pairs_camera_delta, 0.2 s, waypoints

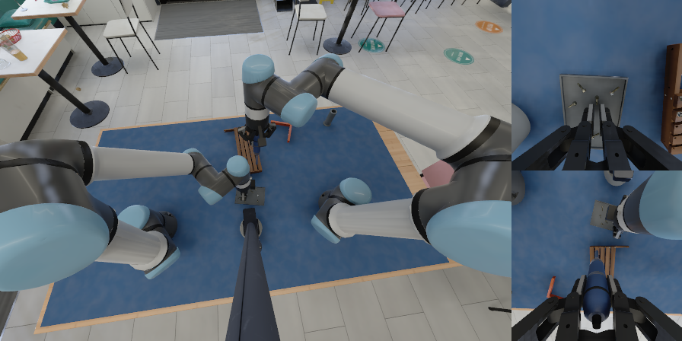R 5 -115 649, 0 43 90, -98 16 -8, 30. L -52 105 842, 3 43 90, 2 -90 43, 8. Camera 843, 0 -43 -90

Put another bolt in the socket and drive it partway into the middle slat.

R: position x=+0 y=+0 z=-1 rotation rx=-0.1 ry=+0.0 rz=-0.1 grip=-30 | L: position x=-3 y=+2 z=+5 rotation rx=+0.0 ry=+0.3 rz=-0.2 grip=+1
